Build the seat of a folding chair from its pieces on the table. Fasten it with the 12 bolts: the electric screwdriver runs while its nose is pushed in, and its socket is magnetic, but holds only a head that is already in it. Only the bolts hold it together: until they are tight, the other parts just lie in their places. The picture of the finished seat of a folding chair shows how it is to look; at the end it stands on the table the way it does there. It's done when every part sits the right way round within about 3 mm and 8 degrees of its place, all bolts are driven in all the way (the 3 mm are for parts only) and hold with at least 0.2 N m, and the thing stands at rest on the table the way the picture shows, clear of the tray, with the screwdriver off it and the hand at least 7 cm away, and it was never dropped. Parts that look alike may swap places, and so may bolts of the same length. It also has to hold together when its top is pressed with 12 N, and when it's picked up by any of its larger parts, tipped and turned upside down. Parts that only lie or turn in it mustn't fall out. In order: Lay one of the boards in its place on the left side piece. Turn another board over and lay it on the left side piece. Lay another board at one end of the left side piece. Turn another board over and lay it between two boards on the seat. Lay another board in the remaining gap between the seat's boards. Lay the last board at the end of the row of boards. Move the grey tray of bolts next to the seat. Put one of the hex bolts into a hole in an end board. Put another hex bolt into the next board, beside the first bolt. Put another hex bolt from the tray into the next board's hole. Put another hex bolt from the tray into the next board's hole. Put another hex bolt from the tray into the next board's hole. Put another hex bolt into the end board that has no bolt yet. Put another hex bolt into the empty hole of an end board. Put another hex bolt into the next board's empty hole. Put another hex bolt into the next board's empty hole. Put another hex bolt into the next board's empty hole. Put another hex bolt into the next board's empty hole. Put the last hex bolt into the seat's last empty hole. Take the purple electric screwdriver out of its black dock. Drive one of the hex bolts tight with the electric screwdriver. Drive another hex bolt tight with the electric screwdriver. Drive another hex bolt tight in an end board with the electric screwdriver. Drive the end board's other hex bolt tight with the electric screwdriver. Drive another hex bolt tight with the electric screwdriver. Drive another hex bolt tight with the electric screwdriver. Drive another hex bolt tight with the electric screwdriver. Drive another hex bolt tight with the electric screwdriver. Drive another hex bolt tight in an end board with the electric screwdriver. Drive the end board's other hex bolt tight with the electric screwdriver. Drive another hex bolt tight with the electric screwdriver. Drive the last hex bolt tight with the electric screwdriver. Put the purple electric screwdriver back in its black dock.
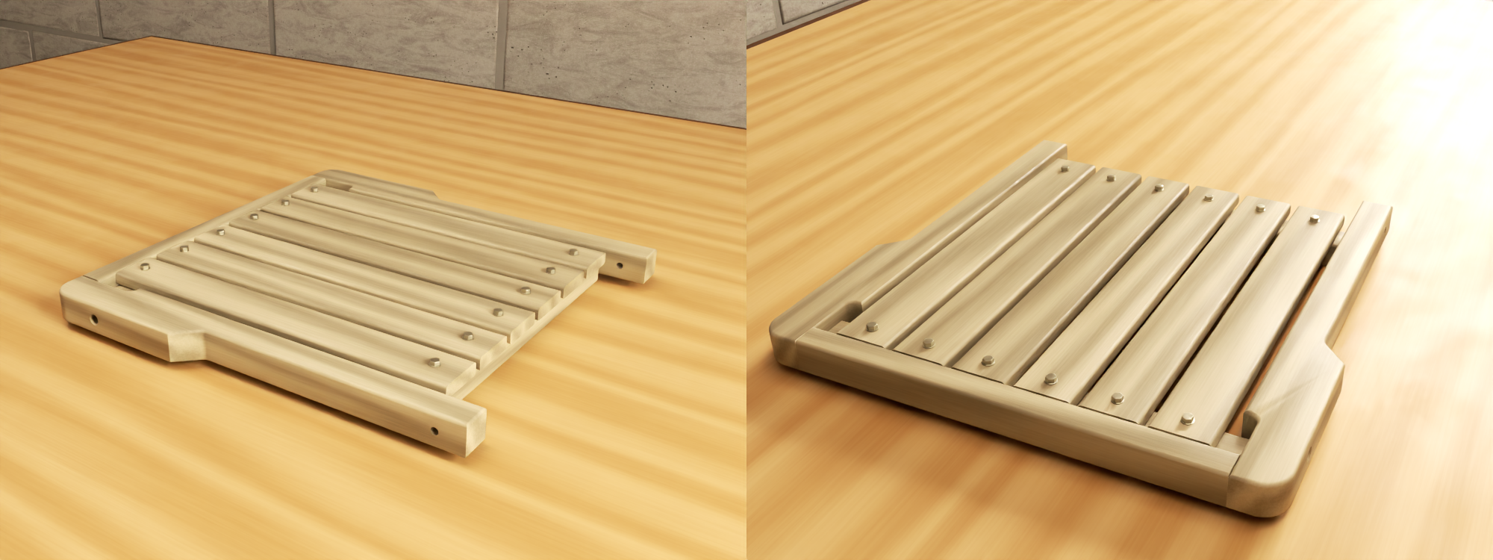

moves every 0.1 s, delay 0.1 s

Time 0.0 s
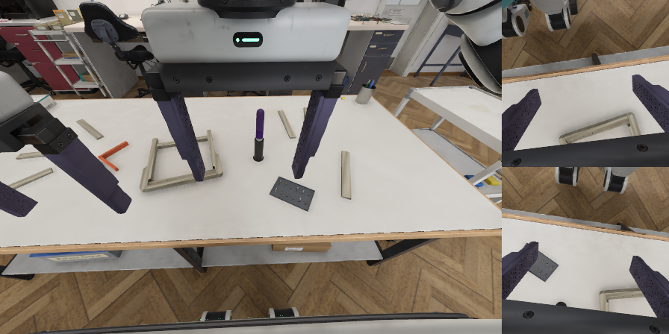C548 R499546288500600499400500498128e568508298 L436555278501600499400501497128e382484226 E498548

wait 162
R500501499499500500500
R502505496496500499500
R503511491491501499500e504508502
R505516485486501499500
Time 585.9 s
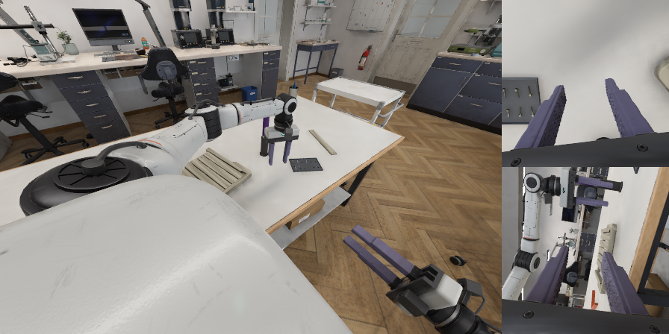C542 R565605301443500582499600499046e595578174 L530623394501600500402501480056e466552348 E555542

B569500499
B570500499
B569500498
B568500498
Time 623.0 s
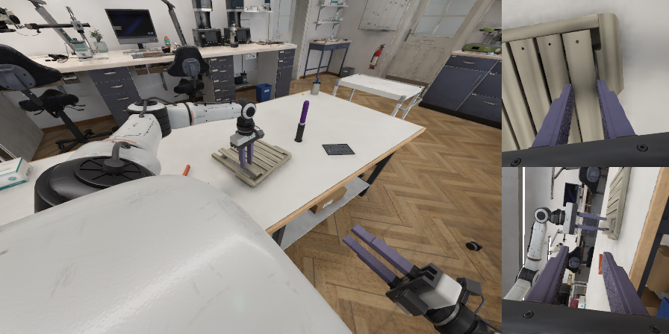C542 R565605301443500582499600499046e597578176 L495628393501600500430501428033e437549347 E555542

L500506500
L500505500
L500504500
hold
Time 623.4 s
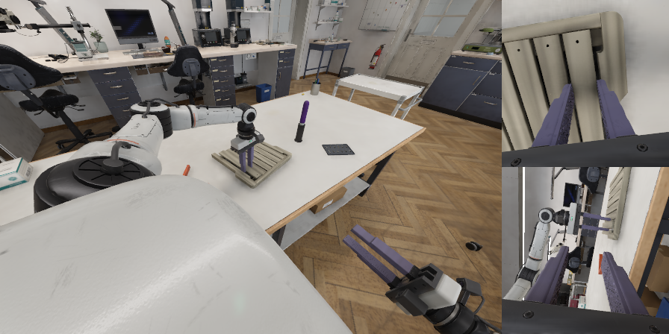C542 R565605301443500582499600499046e597578177 L495632393501600501430501428033e438550347 E555542

hold
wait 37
L500500500500500500514
L500500500500500500509
hold
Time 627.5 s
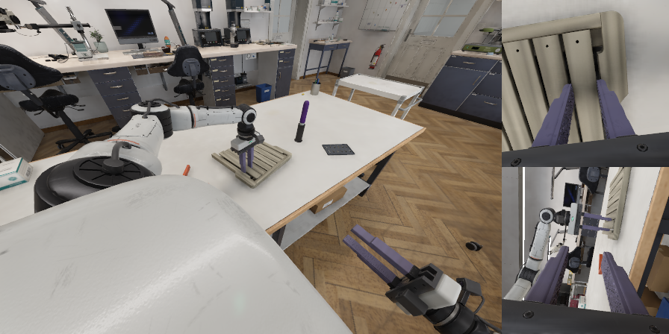C542 R565605301443500582499600499046e597578177 L495633393501600501430501428033e438550347 E555542

hold
hold
hold
hold
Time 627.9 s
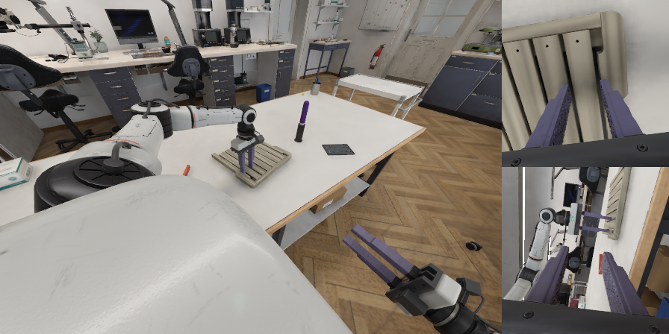C542 R565605301443500582499600499046e597578177 L495633393501600501430501428042e438550347 E555542

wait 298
L500498500
L501488501500501500500
L503477501500503500540
L509477500500513500540
L516483499500524500540
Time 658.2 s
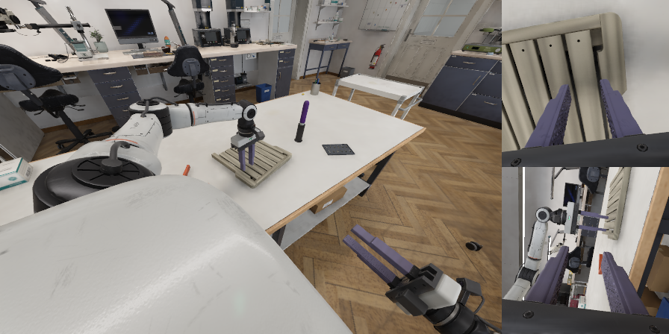C542 R565605301443500582499600499046e597578176 L496627393501600501429501430042e437549347 E555542

L520490499500530500540
L521495499500531501540
L521497499500531500540
L521498500500531500538
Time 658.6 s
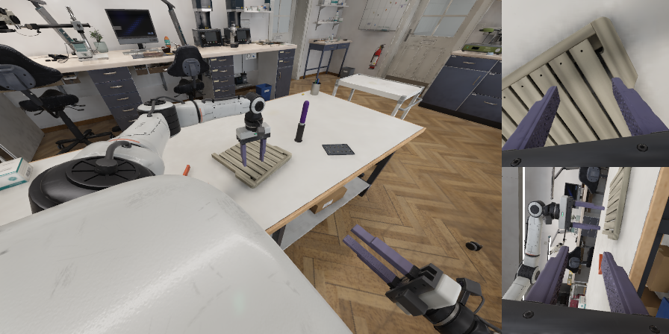C542 R565605301443500582499600499046e597578177 L504622392501600500406501465082e443550349 E555542

L521497500500531500500
L522497499500531500500
L522498499500531500500e518499503
L521498499500531500500
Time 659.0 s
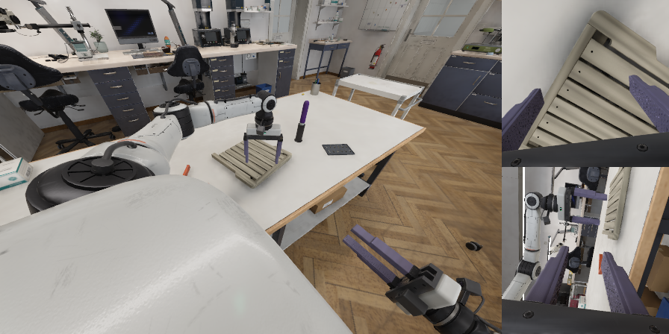C542 R565605301443500582499600499046e597578177 L513621392501600499401501512120e451551350 E555542

L521496499501531500500
L521496498501531500500
L521497499500531500500
L521497499500531500500
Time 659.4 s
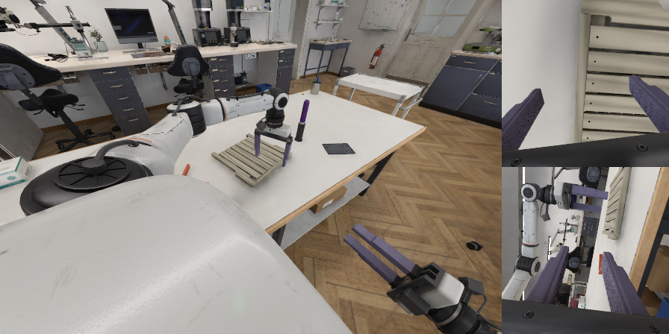C542 R565604301443500582499600499046e598577176 L522618392500600499418501557120e459550351 E555542

L521497499500531500500
L521497499500531500500
L520498499500530500500
L519498499500527500500
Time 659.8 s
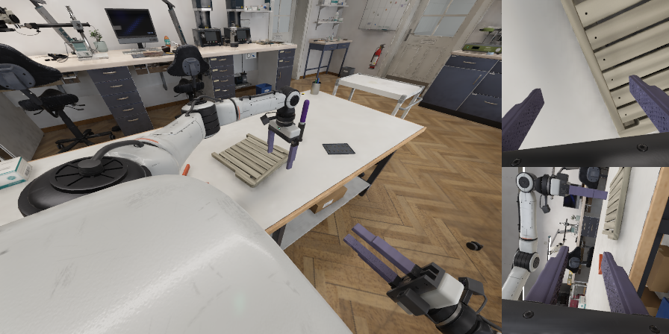C542 R565604301443500582499600499046e598577176 L532617391500600499453501589120e469550350 E555542

L515498500501521499500e514495498
L510499500501515499500
L505500500500510500500
L504500500500506500500
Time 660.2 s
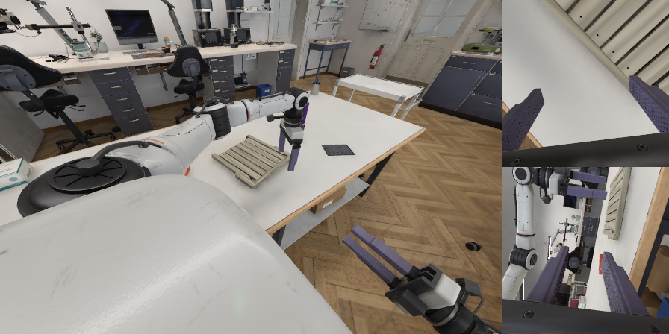C542 R565606301443500582499600499046e597579177 L539618391500600499487501599120e476551349 E555542

L504499500500504500500
L502499500
L501500500500501500500
L500500500
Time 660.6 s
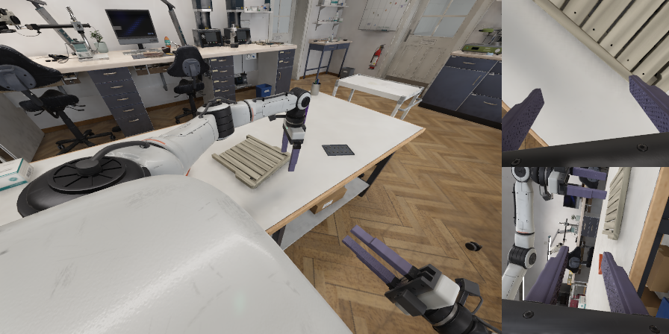C542 R565606301443500582499600499046e597578177 L540618391500600499492501600120e478551349 E555542

hold
hold
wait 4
B501500500
B506500500
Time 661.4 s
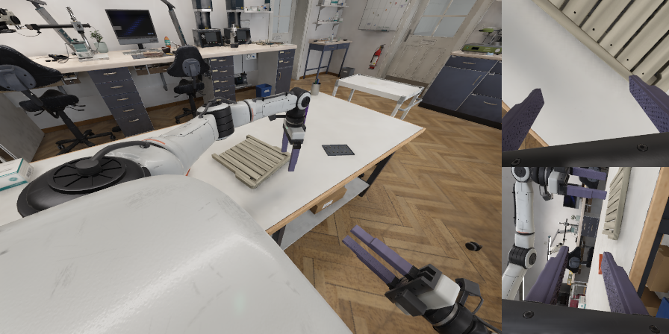C542 R565606301443500582499600499046e597578177 L540618391500600499493501600120e477551349 E555542

B515500499
R502501500 L502501500 B526500498
L503501500 B536500498
L503501500 B545500498
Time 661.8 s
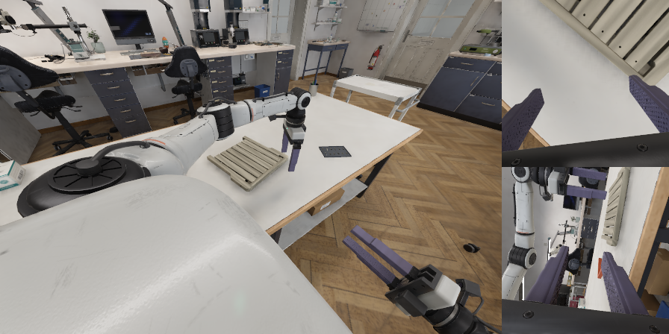C542 R565606301443500582499600499046e596578176 L540618391500600499493501600120e476551348 E555542

R501500500 B552500497
L502501500 B558500496
R501500499 L502501500500501500500 B562500496
R501500499500501500500 B564500497
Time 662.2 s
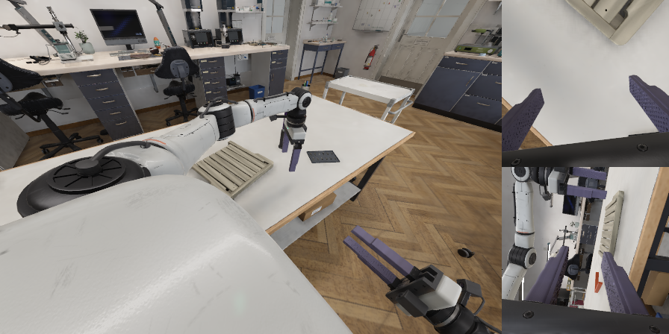C542 R565606300443500582499600499046e595578175 L541618391500600499493501600120e475551347 E555542

R500500500 L500500500 B565499497
R500500500500500500500 B565499496
L501500500 B564500496
B560500496
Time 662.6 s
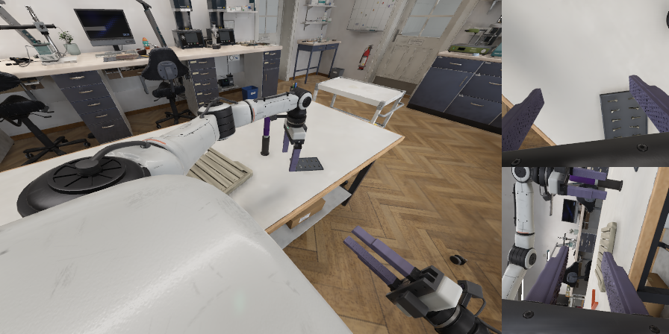C542 R565606300444500583499600499046e594578174 L541618391500600499494501600120e475551347 E555542

R499500501 L499500500 B554500497
B548500498
L498499500 B540500498
R499500500 B531500498
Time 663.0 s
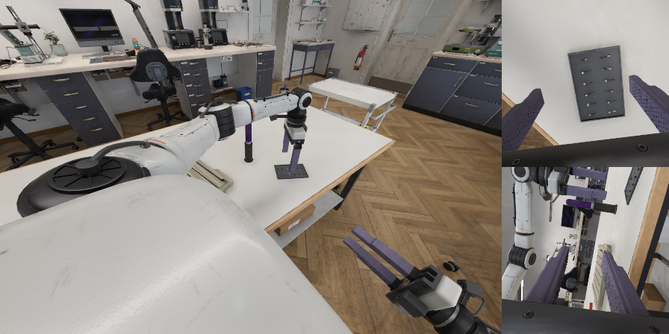C542 R565606300444500583499600499046e595578175 L541618391500600499494501600120e476551347 E555542

B521500498
R498499500 L498499500 B511500499
L497499500501499500500
R498499500500499500500 L497499500
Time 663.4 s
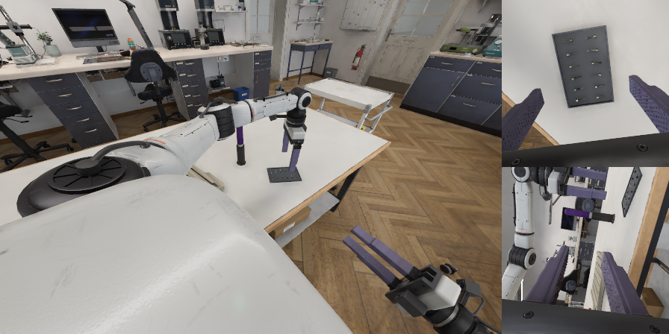C542 R565606300443500582499600499046e597578176 L540618391500600499493501600120e478551349 E555542

hold
R500500501500500500500
hold
R500500500
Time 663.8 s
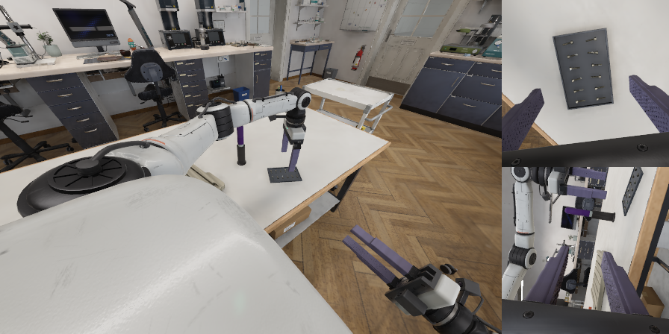C542 R565606301443500582499600499046e597578177 L540618391500600499493501600120e477551349 E555542

hold
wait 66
L500501500500500500492
L499511500
L499523500
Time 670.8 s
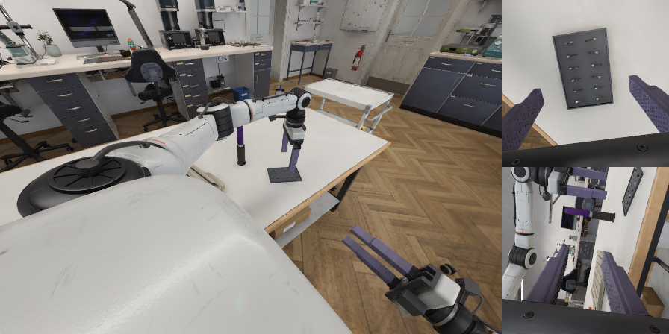C542 R565606301443500582499600499046e597578177 L540619391500600499493501600120e477551349 E555542

L499533500
L498537500
L499532501
L500524501
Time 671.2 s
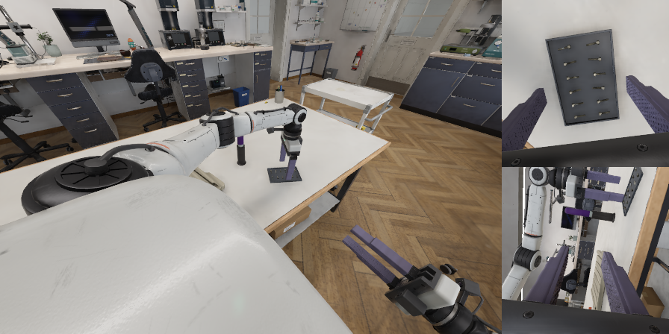C542 R565606301443500582499600499046e597578177 L539633391499600499493501600112e478556348 E555542

L500516500
L500511500
L500506501
L500504500
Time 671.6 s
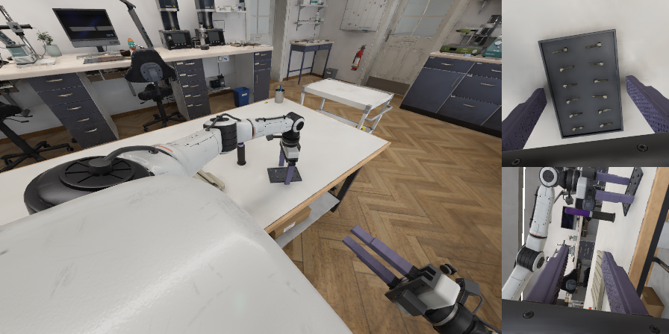C542 R565606301443500582499600499046e597578177 L539640391500600499493501600112e480560346 E555542

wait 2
L500501500500500500460
L500501500500500500460
L500501500500500500460
L500500500500500500460
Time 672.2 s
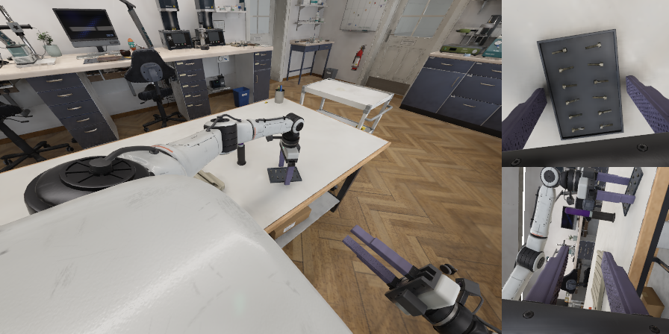C542 R565606301443500582499600499046e597578177 L539640391500600499493501600108e480560346 E555542

L500500501501500500490
L500500501501500500490
L500500501501500500490
L500498501
L500496501
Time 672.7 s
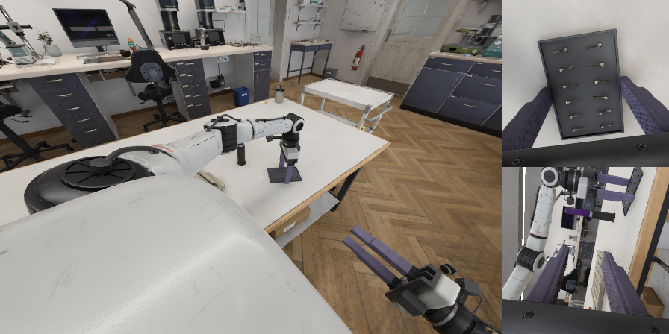C542 R565606301443500582499600499046e597578177 L539640391500600499493501600096e480560346 E555542

L500494501
L500493500
L501493500500500500500
hold
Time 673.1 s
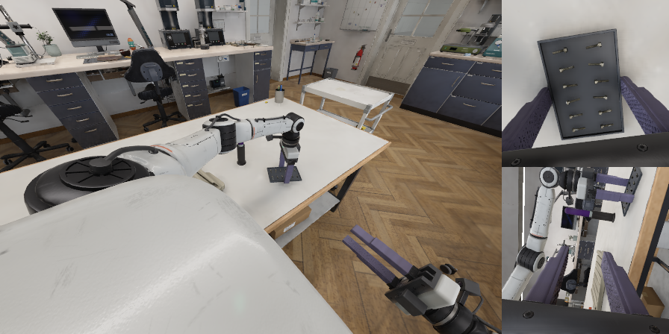C542 R565606301443500582499600499046e597578176 L539640391499600500493500600096e479560346 E555542

L501493500
hold
hold
hold
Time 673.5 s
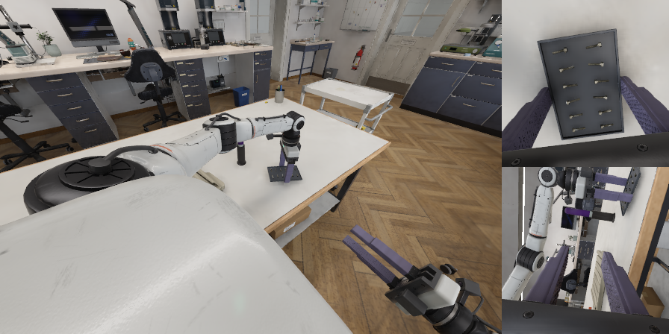C542 R565606301443500582499600499046e597578176 L539639391499600499493501600096e479559346 E555542

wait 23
R501499498 L500495499
R506496489 L500488499
R512492479 L500479499
R519489470 L500471495500498500500
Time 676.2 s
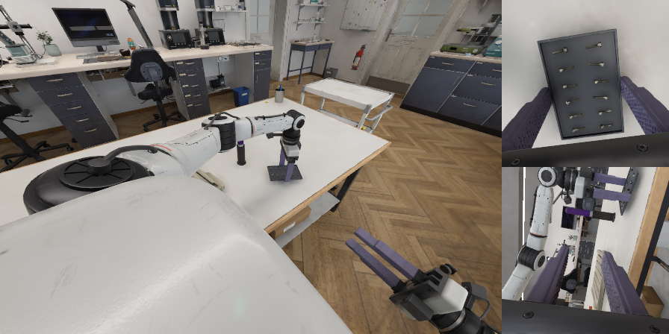C542 R567605297443501582499600499046e598578174 L539636391499600499493501600096e479559346 E555542

R522486463 L500469488500496500500
R523485459 L498476477500492500500e480491506
R523485458 L496486467500488499500
R524485459 L495494462499487500500
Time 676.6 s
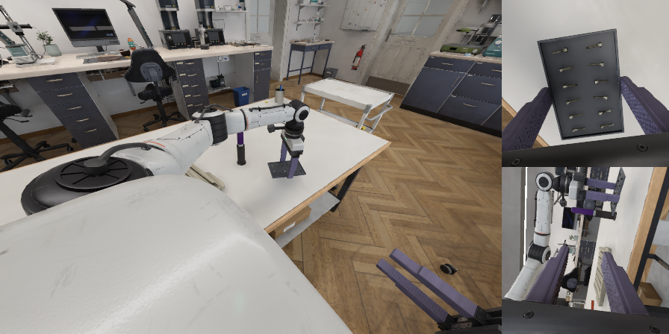C542 R577599281443501582499600499046e599571161 L539626384500600500483500599096e473554349 E555542

R524484459e498480471 L496497461499487500500
R524484458 L497499461499487500500
R524486458 L496499461499486500500
R523487460 L496499461499486500500
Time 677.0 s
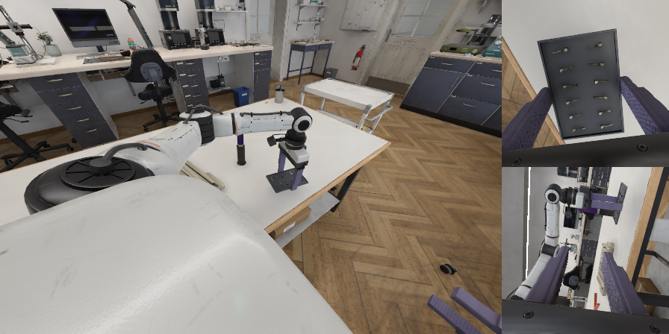C542 R588593263443501582499600499046e598563147 L537626367500600500463500593096e464555349 E555542

R522487464 L496498462499487500500
R517489472 L496498463499487500500
R512492480 L496498465499487500500
R507495487 L496499470499489500500
